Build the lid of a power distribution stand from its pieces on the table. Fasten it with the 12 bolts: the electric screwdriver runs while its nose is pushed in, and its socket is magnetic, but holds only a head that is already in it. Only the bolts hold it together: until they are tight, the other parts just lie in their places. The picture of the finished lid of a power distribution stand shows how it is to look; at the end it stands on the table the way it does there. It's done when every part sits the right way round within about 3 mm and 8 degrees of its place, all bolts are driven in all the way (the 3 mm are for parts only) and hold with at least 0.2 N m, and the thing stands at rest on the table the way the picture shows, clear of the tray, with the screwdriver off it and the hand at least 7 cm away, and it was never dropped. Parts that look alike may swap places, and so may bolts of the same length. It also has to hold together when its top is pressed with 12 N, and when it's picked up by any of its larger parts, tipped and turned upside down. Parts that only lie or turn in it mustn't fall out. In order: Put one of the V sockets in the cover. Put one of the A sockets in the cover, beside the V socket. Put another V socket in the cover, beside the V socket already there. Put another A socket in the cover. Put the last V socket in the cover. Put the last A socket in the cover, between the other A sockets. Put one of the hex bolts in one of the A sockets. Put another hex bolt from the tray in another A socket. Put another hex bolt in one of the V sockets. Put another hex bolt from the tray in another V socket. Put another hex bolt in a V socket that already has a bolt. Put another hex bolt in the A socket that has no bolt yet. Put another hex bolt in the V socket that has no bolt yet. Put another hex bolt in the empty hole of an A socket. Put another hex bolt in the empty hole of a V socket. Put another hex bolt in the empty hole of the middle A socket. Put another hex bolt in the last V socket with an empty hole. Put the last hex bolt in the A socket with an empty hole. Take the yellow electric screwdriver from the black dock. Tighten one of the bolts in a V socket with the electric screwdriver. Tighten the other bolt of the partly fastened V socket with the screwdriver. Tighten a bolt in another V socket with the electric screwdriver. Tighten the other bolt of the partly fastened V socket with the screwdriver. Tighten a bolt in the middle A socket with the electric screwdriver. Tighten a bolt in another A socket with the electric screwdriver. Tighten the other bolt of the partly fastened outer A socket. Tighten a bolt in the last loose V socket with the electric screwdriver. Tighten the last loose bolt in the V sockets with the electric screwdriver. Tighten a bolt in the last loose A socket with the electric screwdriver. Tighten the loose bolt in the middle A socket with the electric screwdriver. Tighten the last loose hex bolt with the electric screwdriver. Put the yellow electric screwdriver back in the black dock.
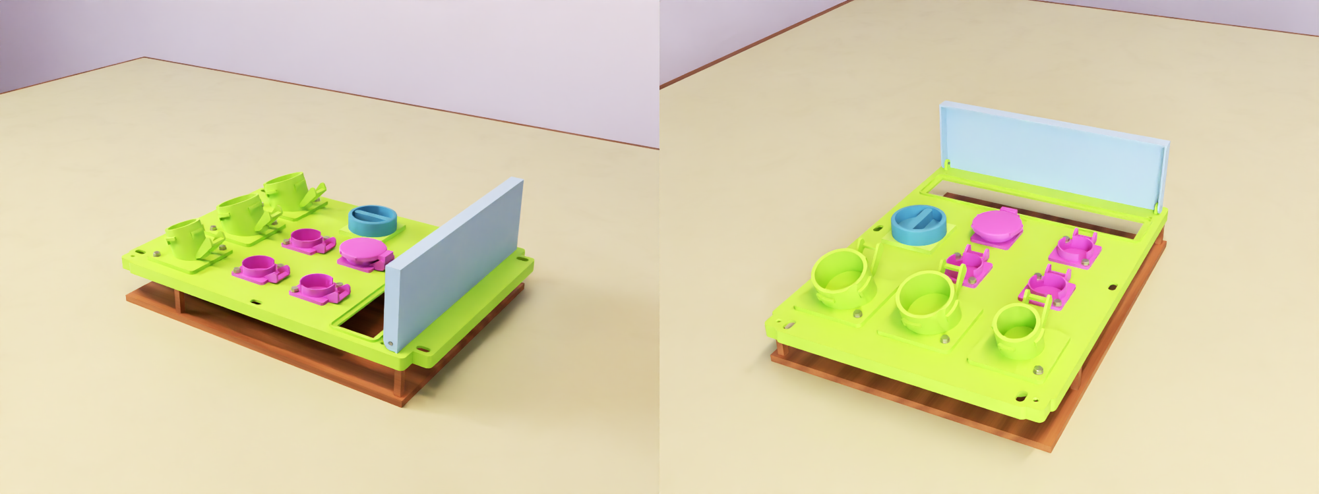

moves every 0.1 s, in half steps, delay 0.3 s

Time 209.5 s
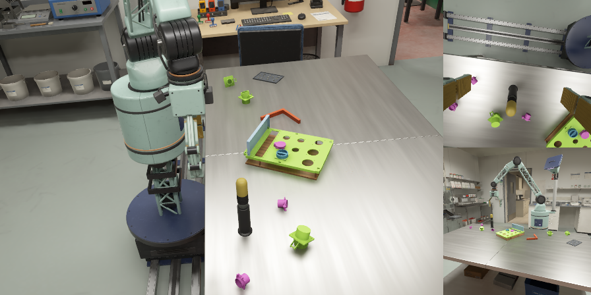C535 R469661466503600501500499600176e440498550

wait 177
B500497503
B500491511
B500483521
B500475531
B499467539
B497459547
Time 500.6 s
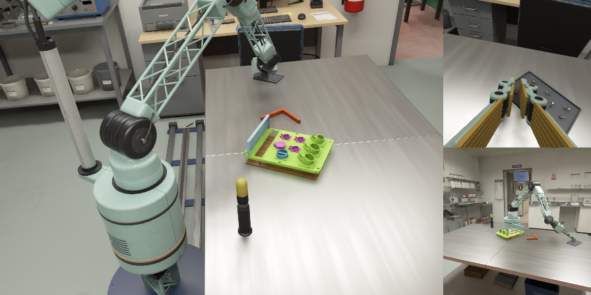C535 R531730750491560580600502510010e497587627

hold
hold
hold
hold
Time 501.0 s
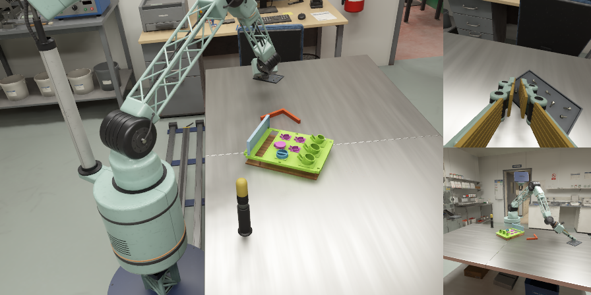C535 R531731751491560580600502510010e497588627

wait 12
R500500500500500500490
hold
hold
hold
hold
hold
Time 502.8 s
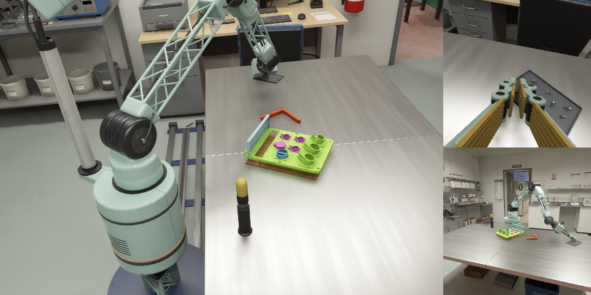C535 R531731751491560580600502510006e497588627

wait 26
R500498500
R500490500
R501476497
R502462490498500501500
R503452470495502503500
R505448437492506506500
R508450409490508507500
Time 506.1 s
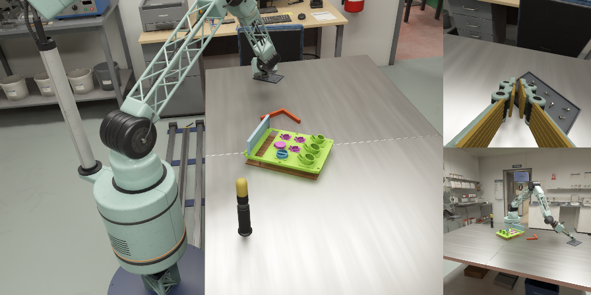C535 R531729750491560580600502509006e496586626

R511460396488508508500
R512470394485508510500
R515474390486510512500
R515478390484510512500
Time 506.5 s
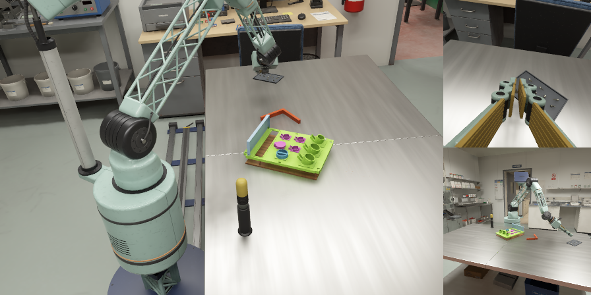C535 R532718739493562578600505504006e494573617

R515482390484510512500
R516484392481512512500
R516484392481512512500
R517486391482512513500
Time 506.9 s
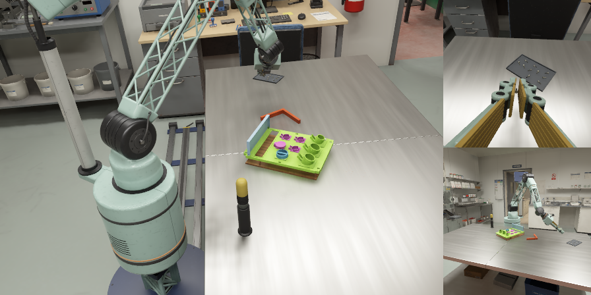C535 R535712716495568573599512495006e493561604

R517490391482512513500
R518492388480514514500
R521490389479514512500
R521490389479514512500
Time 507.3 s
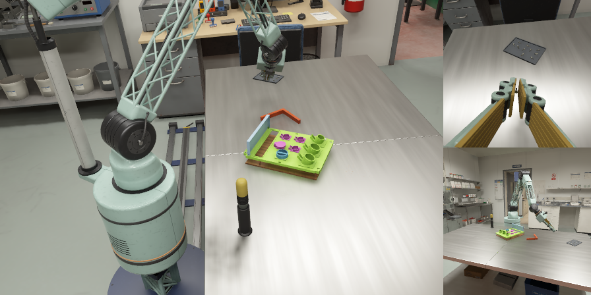C535 R539709694496574567597519484006e492551591

R521492389479514512500
R522496386478516515500
R524494387478516515500
R526494391478516513500
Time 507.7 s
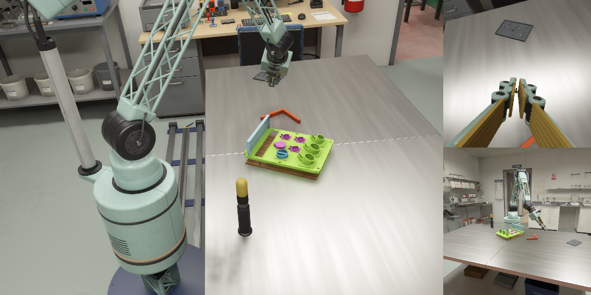C535 R543706671496581559593525472006e491544578

R528496390479516512500
R530496389479516512500
R531498391480514514500
R532500393478514513500
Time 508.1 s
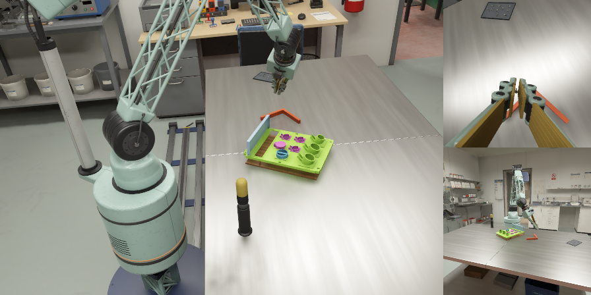C535 R548705648494587549586529458006e491539567

R533500392478516513500
R533500392479516512500
R535504391479516512500
R535506391479514512500
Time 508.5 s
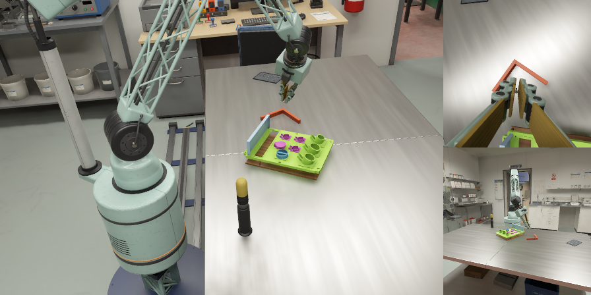C535 R554704625491591540578532446006e493536557

R538506392479514512500
R538506392481514512500
R536506393480514510500
R536506393480512510500
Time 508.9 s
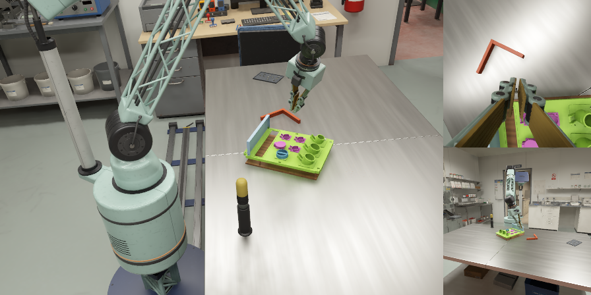C535 R561704603487594531568531433006e497537548

R537508395480512510500
R539512394483512511500
R539516394485512510500
R541520393486510507500
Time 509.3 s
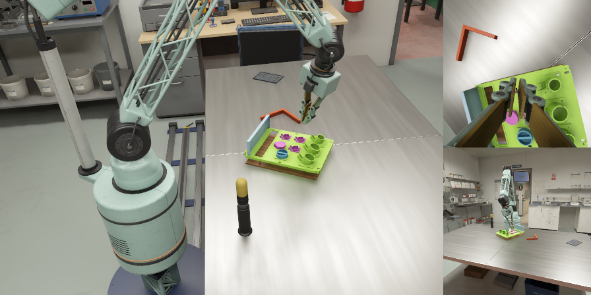C535 R568705581482596522558529424006e502539540

R537524395486508507500
R524530408486508507500
R506540435488506504500
R488542462490504503500
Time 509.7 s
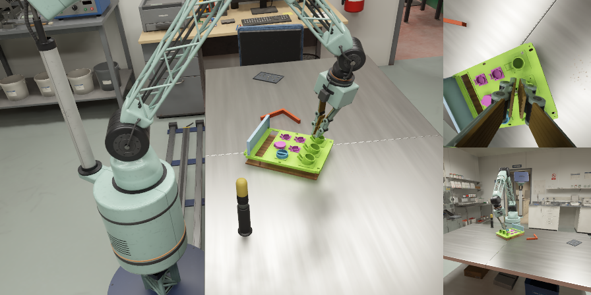C535 R576708559476596516549526417006e510544531

R479534484
R480522496
R485512501
R491508500
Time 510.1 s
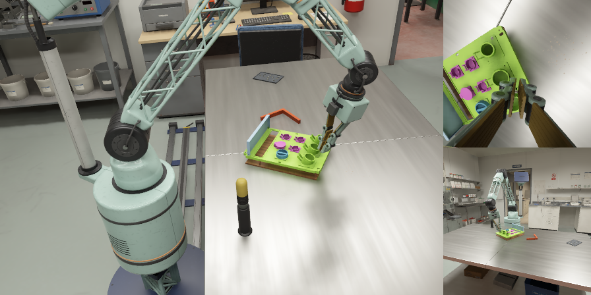C535 R578715544473595512544523413006e517549525

R497504499500500500500
hold
hold
hold
